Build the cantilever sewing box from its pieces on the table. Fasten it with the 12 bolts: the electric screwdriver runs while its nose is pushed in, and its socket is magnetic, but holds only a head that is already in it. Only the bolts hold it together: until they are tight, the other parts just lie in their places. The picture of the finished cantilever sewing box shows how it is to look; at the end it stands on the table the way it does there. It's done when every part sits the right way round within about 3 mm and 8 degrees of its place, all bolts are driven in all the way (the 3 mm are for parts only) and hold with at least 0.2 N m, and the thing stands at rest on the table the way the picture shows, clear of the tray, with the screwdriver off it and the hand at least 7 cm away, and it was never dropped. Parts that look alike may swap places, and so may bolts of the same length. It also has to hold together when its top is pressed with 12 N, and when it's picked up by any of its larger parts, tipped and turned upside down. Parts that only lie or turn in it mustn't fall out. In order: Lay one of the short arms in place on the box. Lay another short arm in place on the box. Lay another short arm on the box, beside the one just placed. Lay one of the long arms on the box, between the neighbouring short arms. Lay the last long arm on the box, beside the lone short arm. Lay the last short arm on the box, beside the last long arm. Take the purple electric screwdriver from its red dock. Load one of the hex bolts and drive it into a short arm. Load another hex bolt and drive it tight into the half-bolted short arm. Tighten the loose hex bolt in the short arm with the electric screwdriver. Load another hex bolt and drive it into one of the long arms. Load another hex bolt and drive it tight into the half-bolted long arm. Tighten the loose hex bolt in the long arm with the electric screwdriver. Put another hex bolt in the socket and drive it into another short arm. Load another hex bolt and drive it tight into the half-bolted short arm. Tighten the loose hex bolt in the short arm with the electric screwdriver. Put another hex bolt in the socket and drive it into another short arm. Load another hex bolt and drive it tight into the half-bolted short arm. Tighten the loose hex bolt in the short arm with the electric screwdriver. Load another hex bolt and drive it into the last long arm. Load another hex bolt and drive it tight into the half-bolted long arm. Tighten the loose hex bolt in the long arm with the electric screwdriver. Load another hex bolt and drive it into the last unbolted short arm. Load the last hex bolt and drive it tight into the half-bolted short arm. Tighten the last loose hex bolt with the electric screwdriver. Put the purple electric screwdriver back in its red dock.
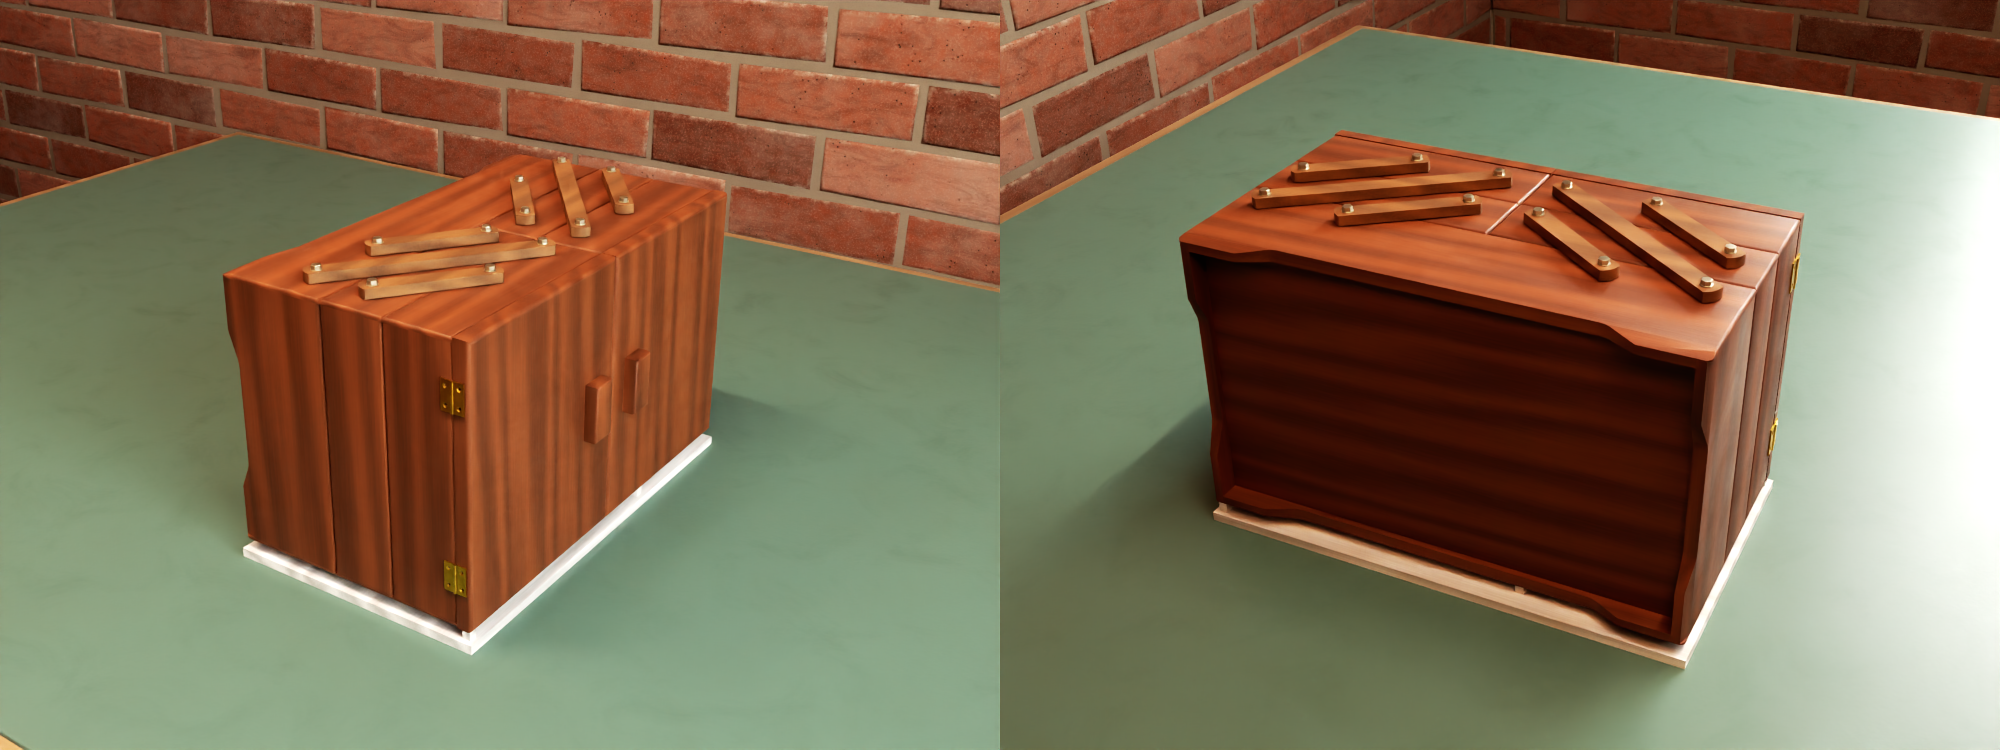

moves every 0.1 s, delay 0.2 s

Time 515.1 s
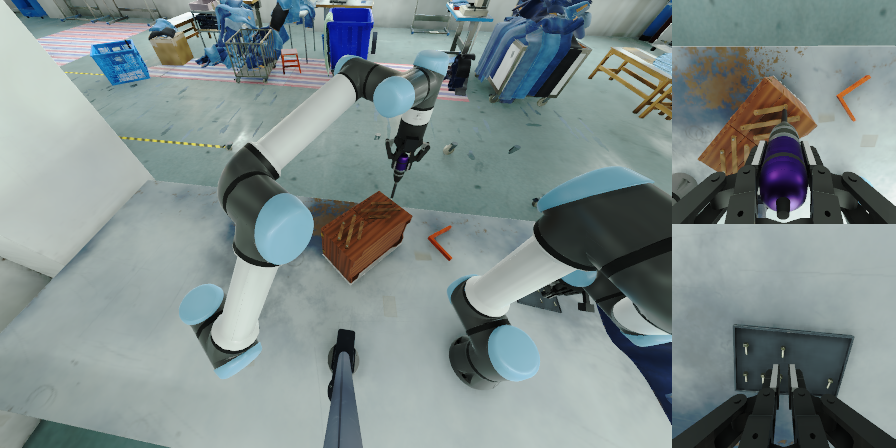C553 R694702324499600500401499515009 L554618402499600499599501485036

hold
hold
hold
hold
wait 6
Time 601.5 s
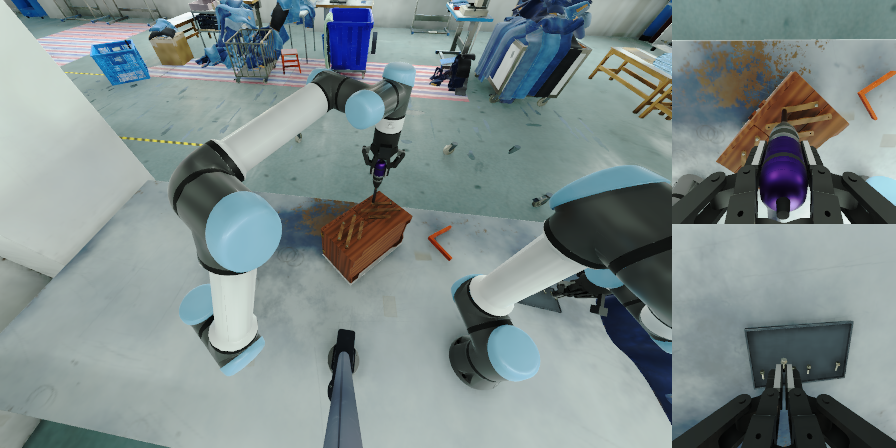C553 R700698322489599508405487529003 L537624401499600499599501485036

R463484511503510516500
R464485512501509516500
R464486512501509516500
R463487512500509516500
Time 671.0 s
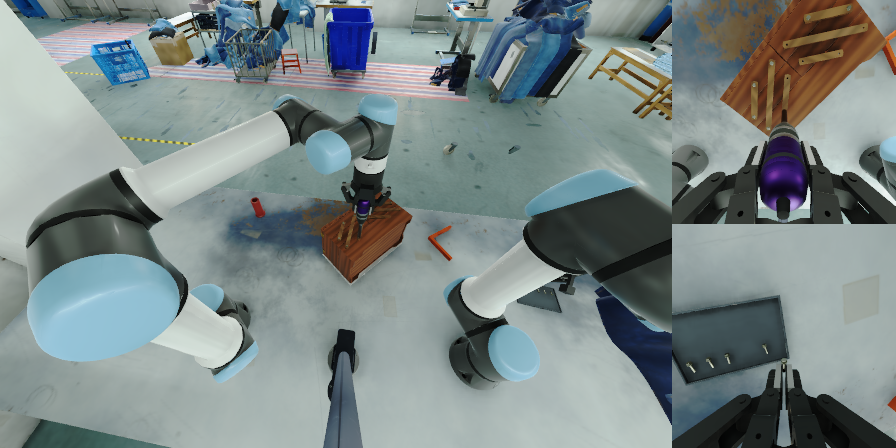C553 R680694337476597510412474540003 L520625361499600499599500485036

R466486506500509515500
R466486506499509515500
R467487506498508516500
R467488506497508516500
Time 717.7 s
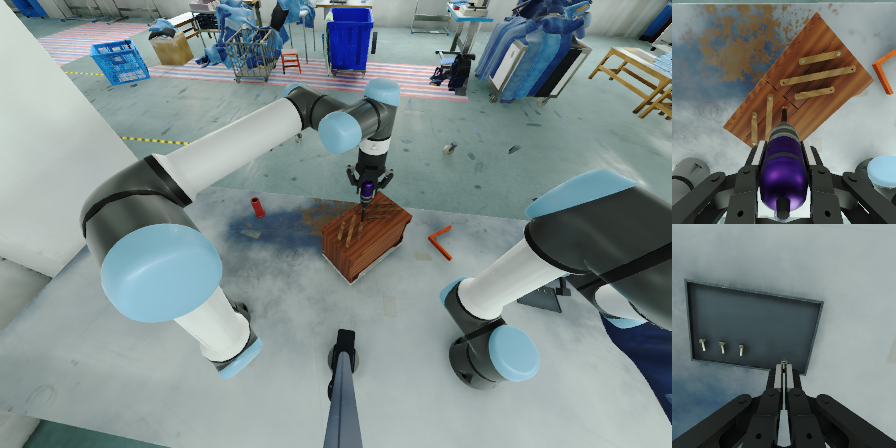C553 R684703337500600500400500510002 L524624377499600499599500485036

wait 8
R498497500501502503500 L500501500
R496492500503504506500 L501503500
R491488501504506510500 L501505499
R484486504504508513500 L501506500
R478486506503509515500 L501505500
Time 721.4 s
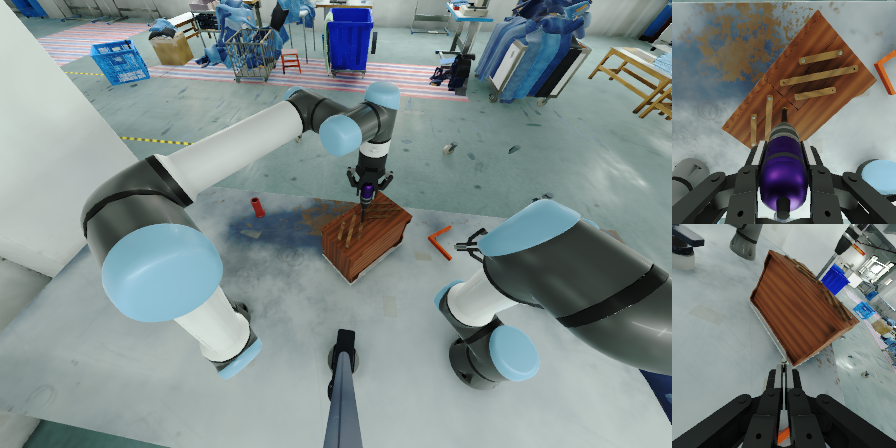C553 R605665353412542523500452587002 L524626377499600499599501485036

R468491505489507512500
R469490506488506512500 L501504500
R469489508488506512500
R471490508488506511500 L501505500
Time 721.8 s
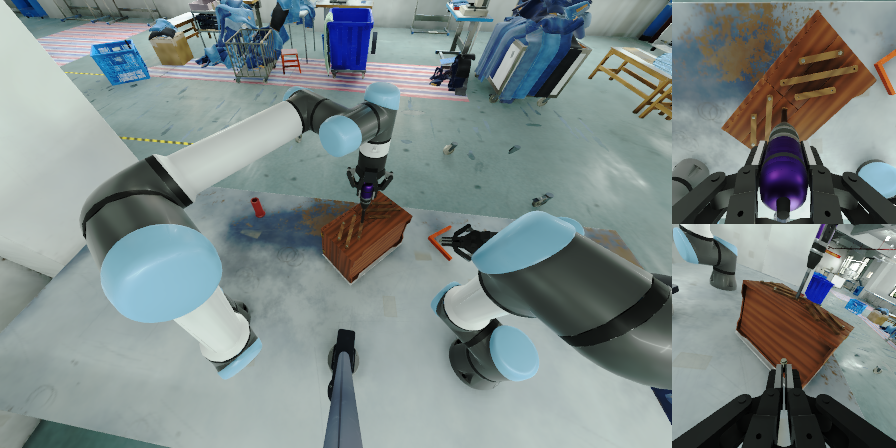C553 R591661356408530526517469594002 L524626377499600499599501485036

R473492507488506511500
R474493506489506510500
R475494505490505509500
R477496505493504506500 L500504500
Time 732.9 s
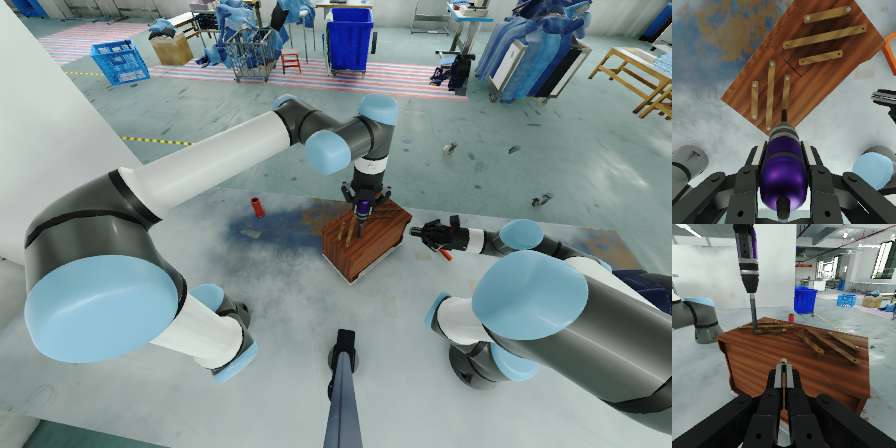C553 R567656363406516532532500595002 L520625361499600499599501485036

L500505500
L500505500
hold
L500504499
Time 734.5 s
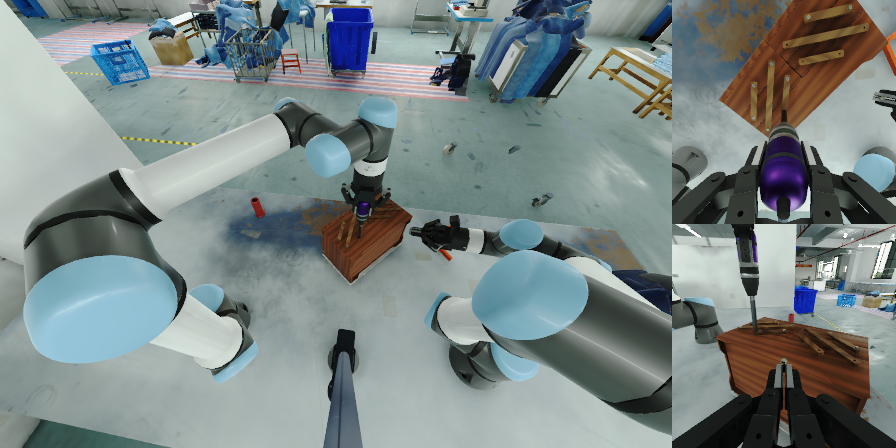C553 R567656363406516532532500595002 L520626361499600500599500485036

L500505500
hold
hold
hold
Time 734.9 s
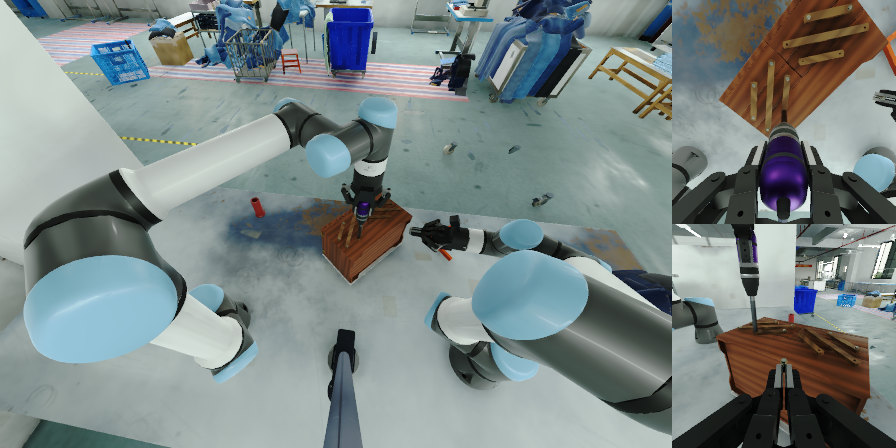C553 R567656363406516532532500595002 L520626361499600500599501485036

hold
hold
hold
hold
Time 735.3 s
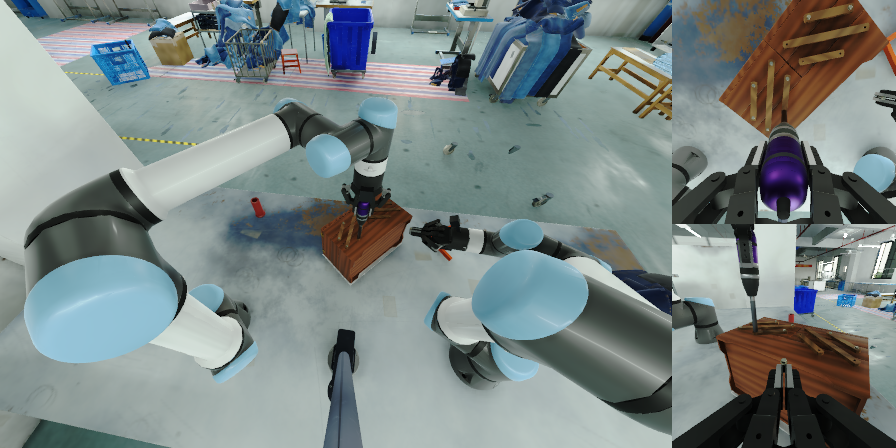C553 R567656363406516532532500595002 L520626361499600500599501485036

hold
hold
hold
L500502500
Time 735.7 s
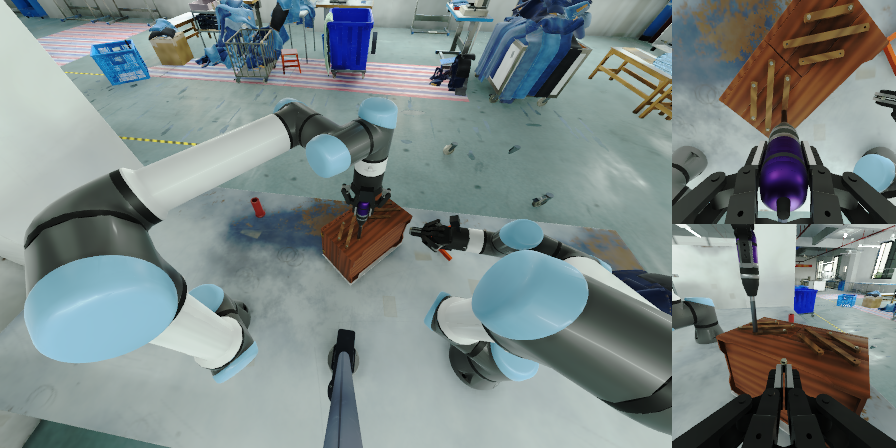C553 R567656363406516532532500595002 L520626361499600500599501485036

L500500500
L500499499
L500499499
hold
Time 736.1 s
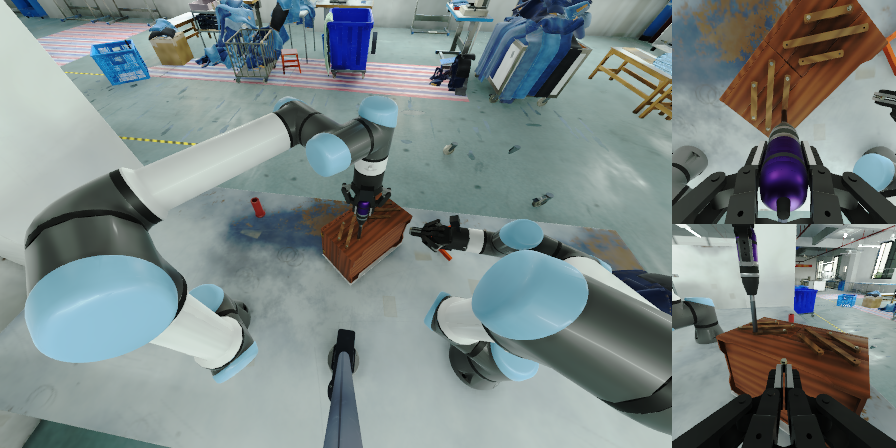C553 R567656362406516532532500595002 L520626361499600499599501485036

hold
hold
hold
hold
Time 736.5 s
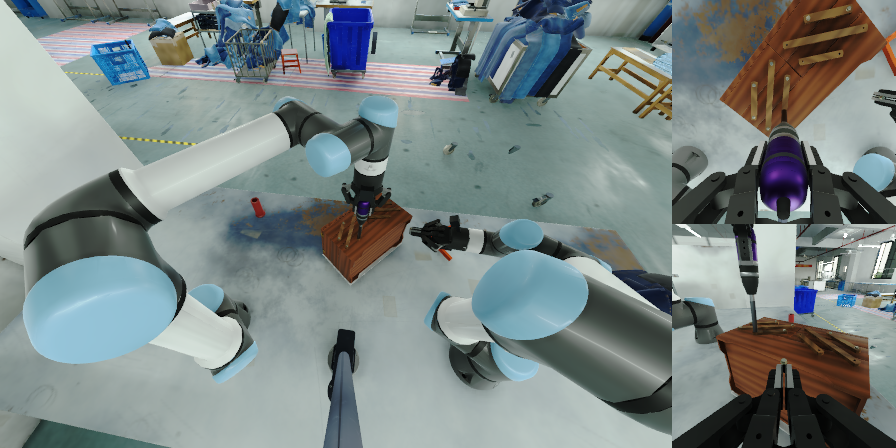C553 R567656362406516532532500595002 L520625360499600500599501485036

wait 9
L500498500
L500495500
L500494500
hold
L500498500
hold
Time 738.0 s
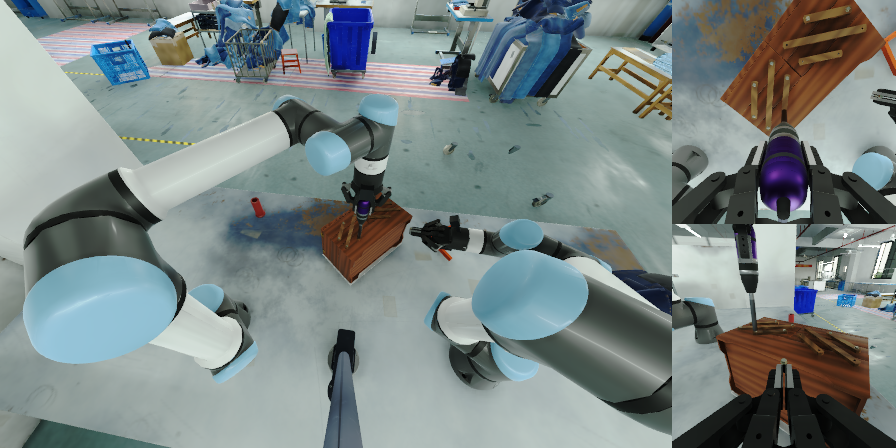C553 R567656362406516532532500595002 L520624360499600500599501485036

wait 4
L500498500
L500491501
L502484502
L510479502
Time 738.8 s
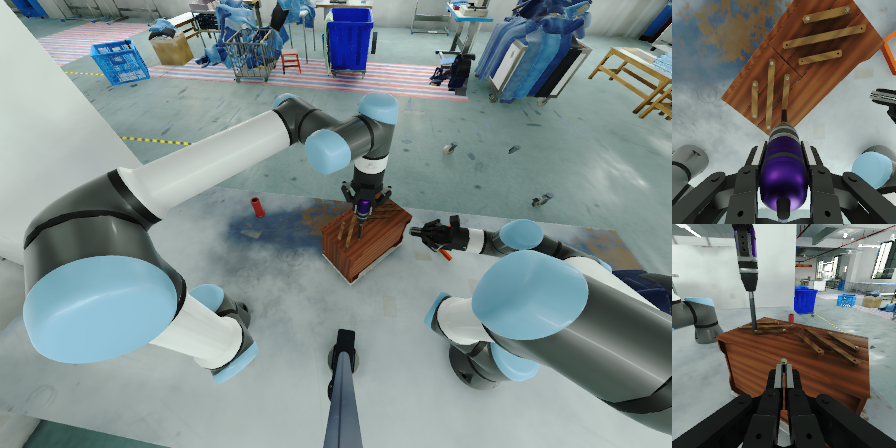C553 R567656362406516532532500595002 L520624360499600500599501485036

L520478503
L529481504
L535487504
L539492504
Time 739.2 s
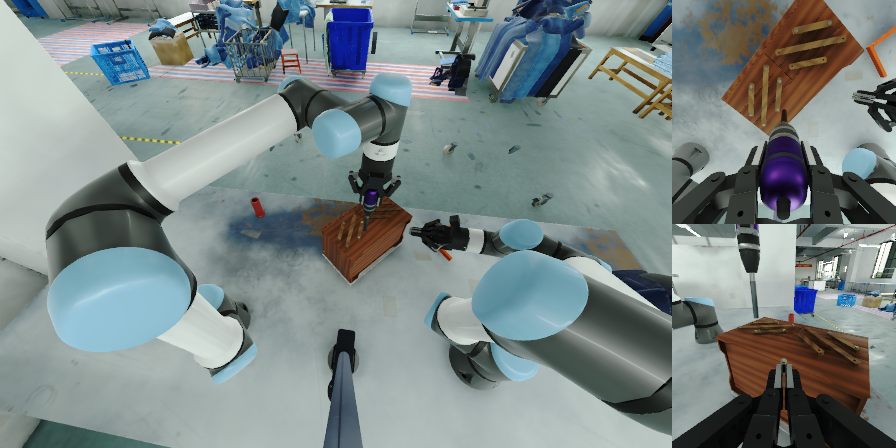C553 R566656362406516532532500595002 L526615361499600500599501485036

L541496504
L541498506
L539499507
L535500506
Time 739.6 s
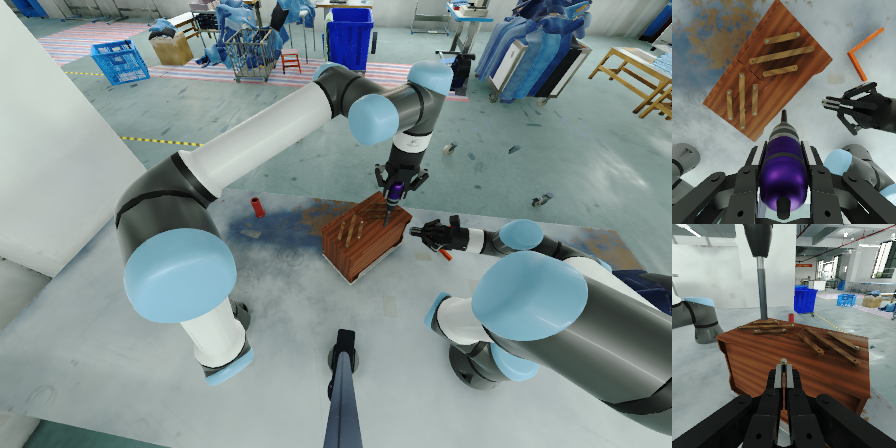C553 R566656362406516532532500595002 L543612363499600500599501485036

L531500504
L525500503
L521500502
L516500500
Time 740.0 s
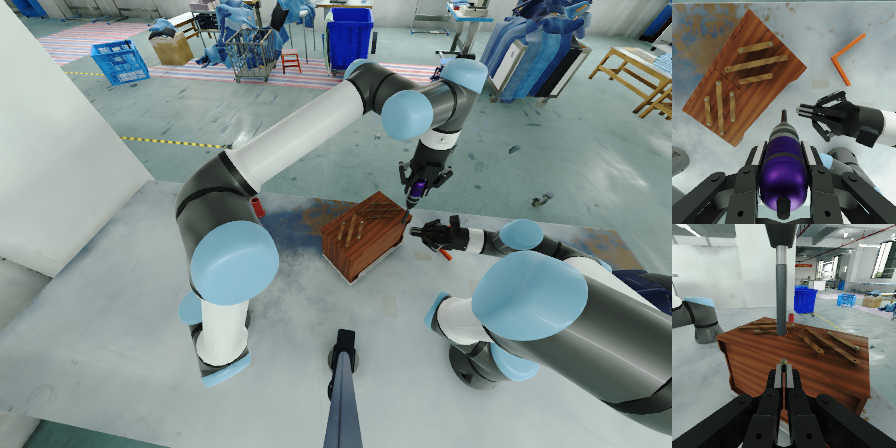C553 R566656362406516532532500595002 L558612366499600500599501485036

L511499500
L506499500
hold
hold
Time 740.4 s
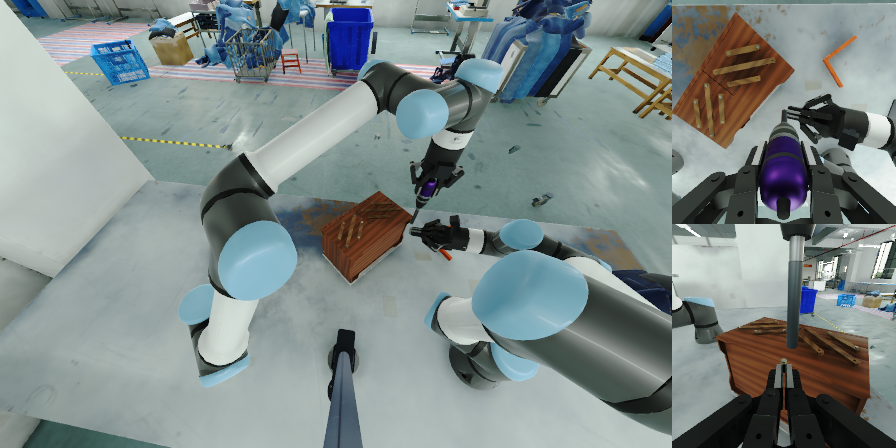C553 R566656362406516532532500595002 L564612366499600500599501485036

hold
L500499501
hold
L500499500
hold
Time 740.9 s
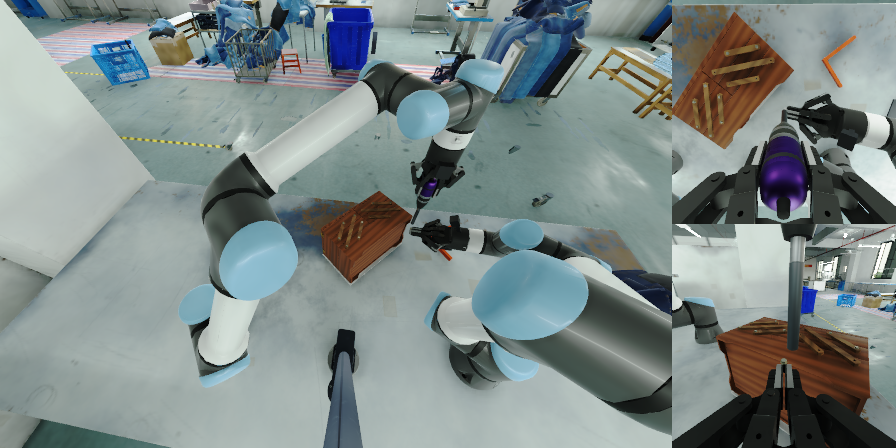C553 R567656362406516532532500595002 L564612366499600500599501485036

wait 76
L499500498500501500500
L499503494500503500500
L499504493500504500500
L500504496500503500500
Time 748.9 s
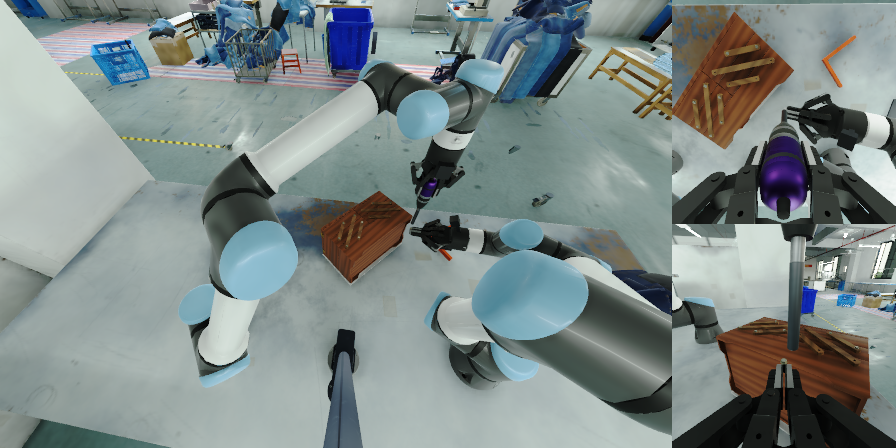C553 R566656362406516532532500595002 L564612365499600499599501484036

L500502499500502500500
hold
hold
hold
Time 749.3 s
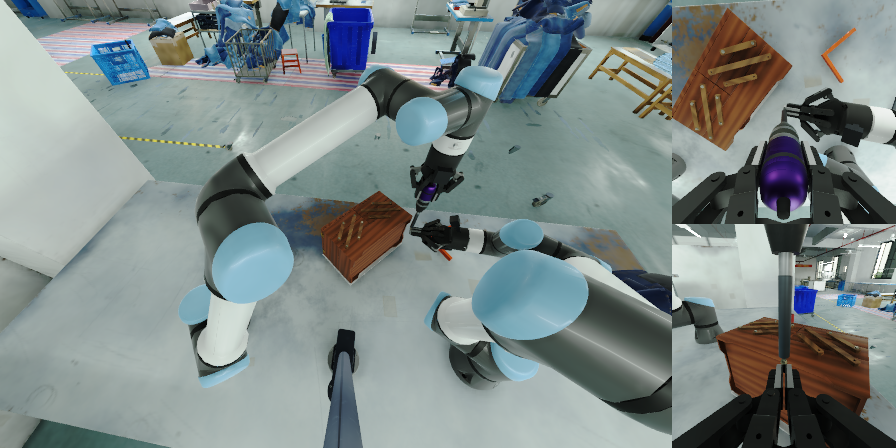C553 R567656362406516532532500595002 L564614364499600499598501480036

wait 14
L500501500
L499502500
L499502500
L500502500
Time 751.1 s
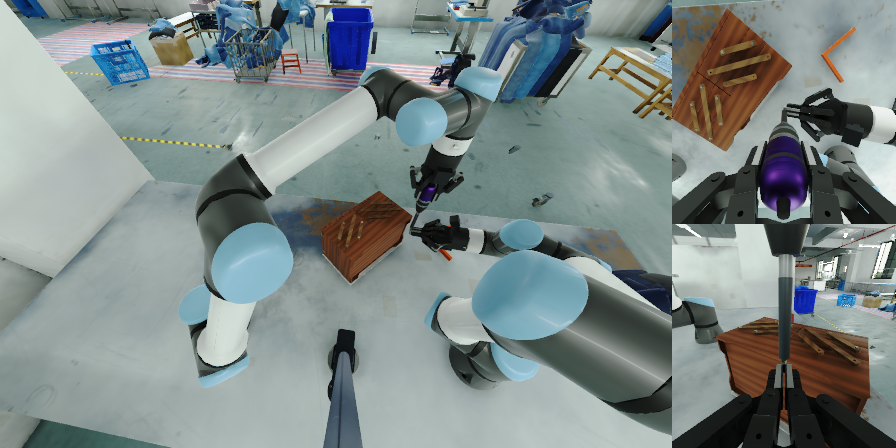C553 R567656362406516532532500595002 L564615364499600500598501480036

L501502500
L500502500
L500501500
L500501500
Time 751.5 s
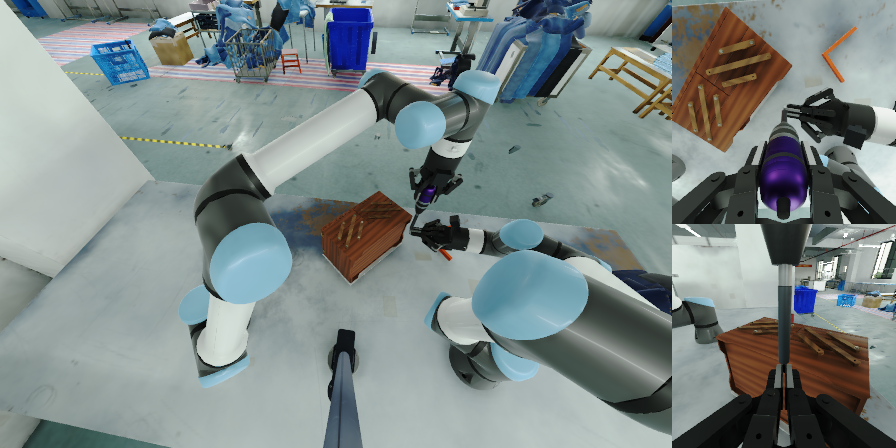C553 R567656363406516532532500595002 L564616364499600499598501480036

hold
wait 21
R500500500500500500514
R500500500500500500506
hold
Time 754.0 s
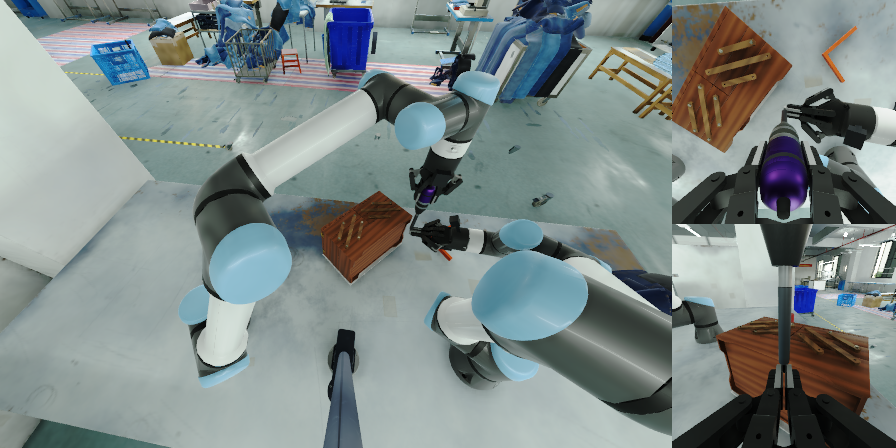C553 R567656362406516532532500595002 L564616364499600499598501480036

hold
hold
hold
hold
hold
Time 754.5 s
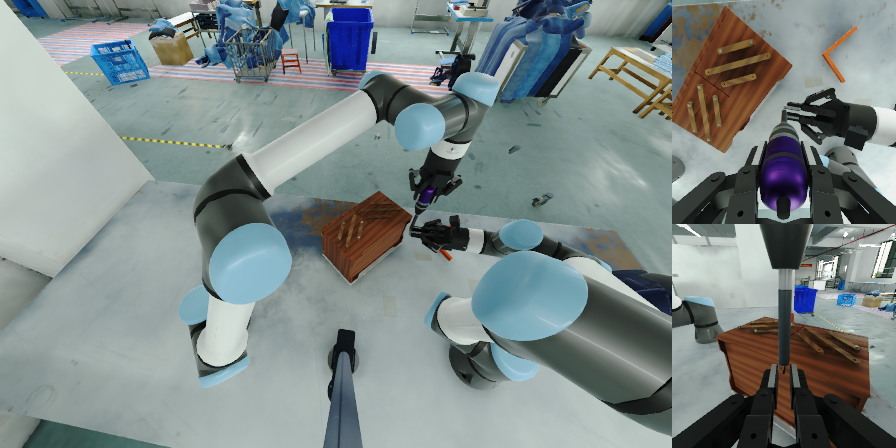C553 R567656362406516532532500595012 L564617364499600500598501480036

R501499499 L499498500
R508498497 L496495503
R517497495501500500503 L492493507
R526498492504498497503 L492496517500499500500
R531501491507497494494 L496500527500498500500
R533505491509496492500 L498501535
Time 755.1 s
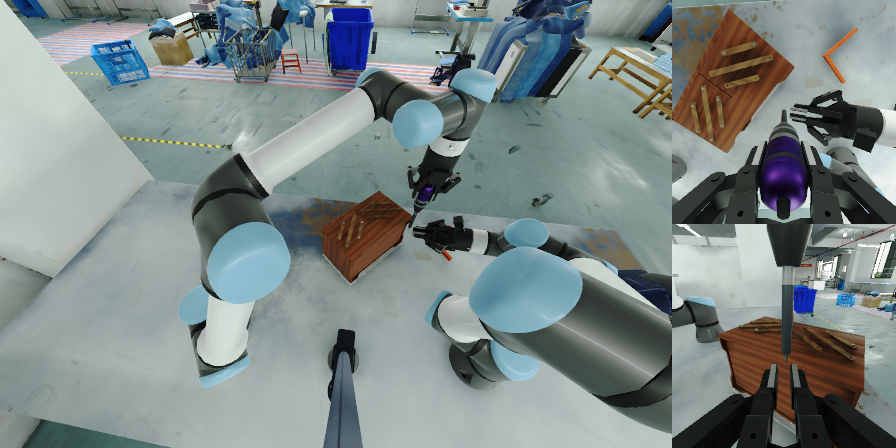C553 R570655361407516532533500595016 L562615365499600500598501480036

R533509491511494490500 L499500538500498500500
R534511492511493489500 L499500536
R536512492511494489500 L499502533500498500500
R537512492511494488500 L499503528
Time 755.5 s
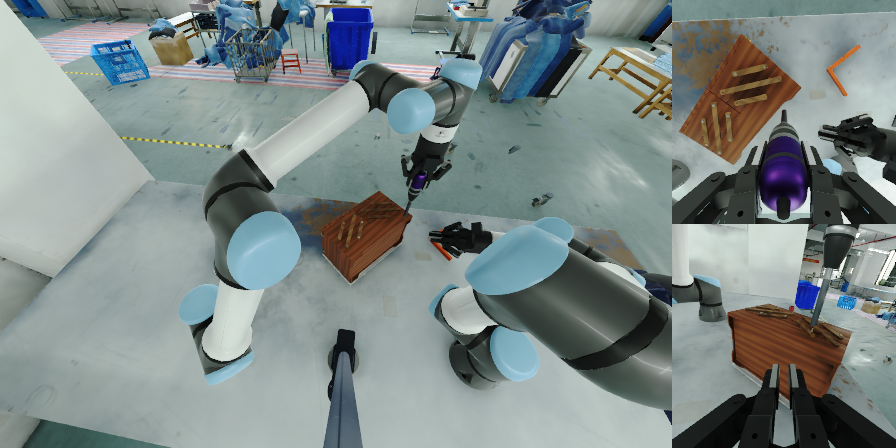C553 R584657357407522530527484595010 L561615379500600499598500482036

R537512493511493488500 L499504521500499500500
R537513492511493487500 L499505514
R538514491510493487500 L500505509501499500500
R538514492510493487500 L500503505
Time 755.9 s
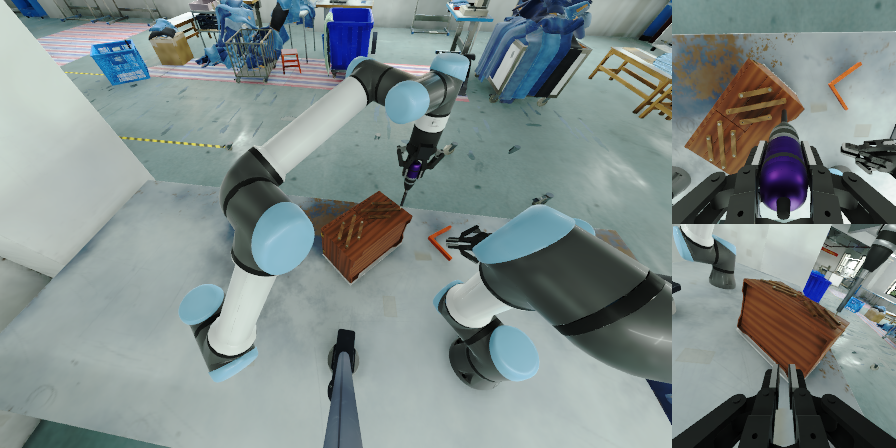C553 R598661354409532527516467593010 L561617390500600499599500484036

R539514492510493487500
R538514492509493487500
R536514493508493486500
R536514494508493486500
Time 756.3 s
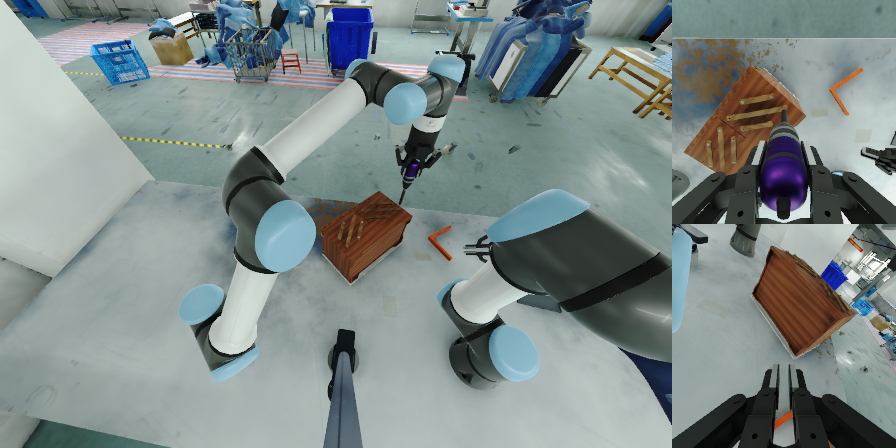C553 R614667351414544525500450587010 L560619394500600500599500485036

R536513495508493486500
R537513495507492486500
R537513494507492485500
R537514493506492485500
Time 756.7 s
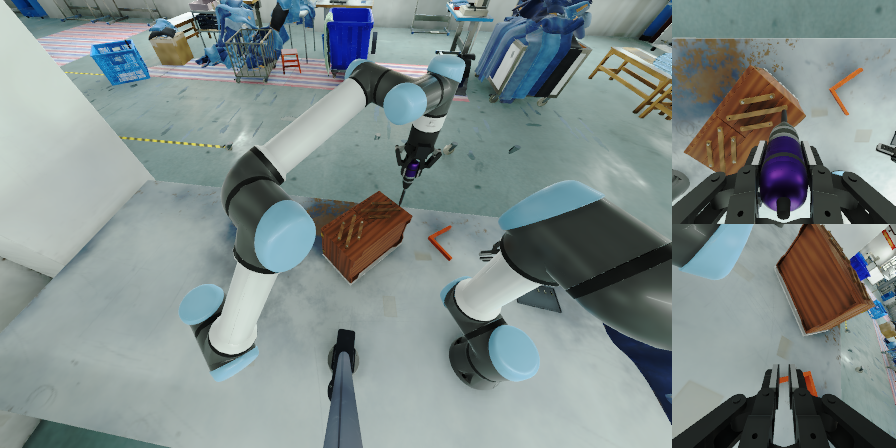C553 R632674347422558523479441578010 L560618394500600500599500485036

R538515492506492485500
R537515493505492485500
R536515493504492484500
R535515493504492484500
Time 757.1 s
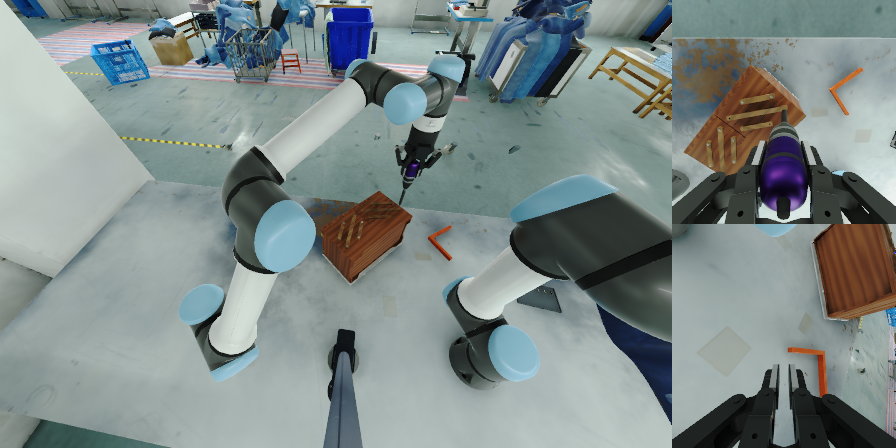C553 R648679344433571521458440568010 L560618394500600500599500485036

R536516493503492485500
R535516494502492485500
R535515495501491484500
R535513494501491484500
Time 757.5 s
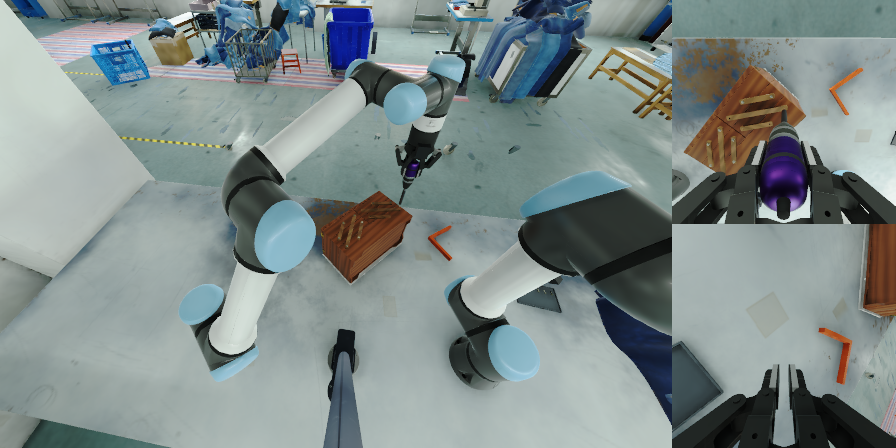C553 R663686341447583519438447558010 L560618394500600500599500485036

R537513492500491484500
R536514491499492484500
R534514492498492484500
R530513494497492484500
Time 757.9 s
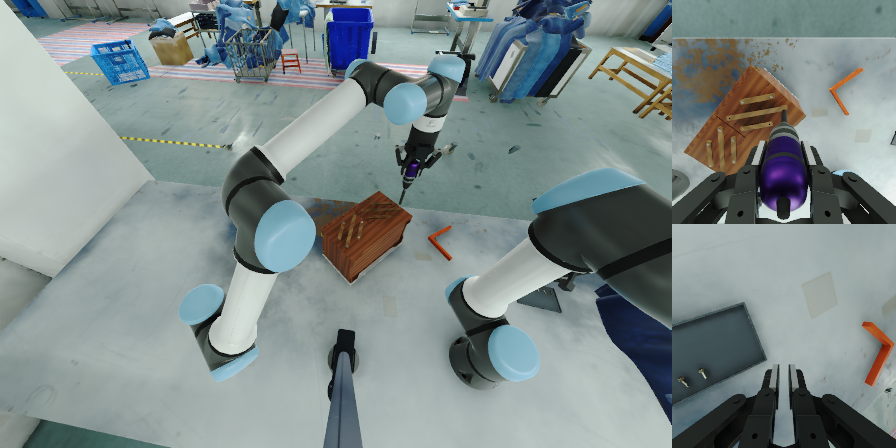C553 R679692339464592514421462548010 L560618394500600500599500485036

R525511495496492484500
R521510496495492484500
R517510498494492485500
R511509499496495489500
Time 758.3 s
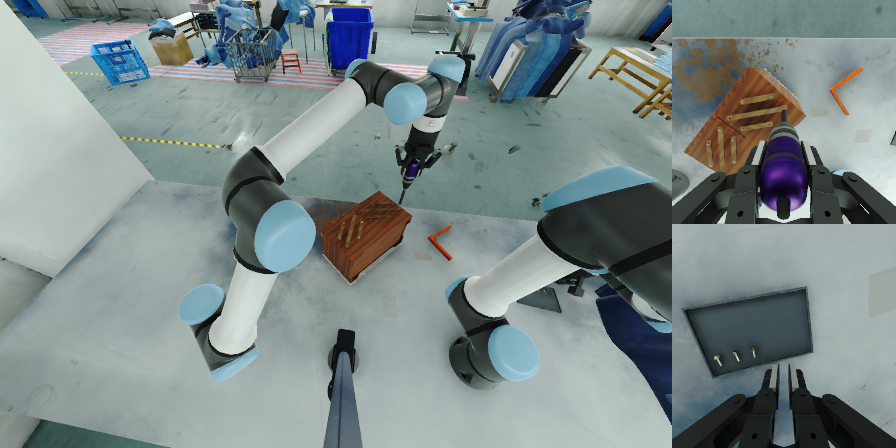C553 R692698335484598507410482539010 L560618394500600500599500485036

R507508499498497494500
R503505499499499497500
R501502500 L500499500
hold
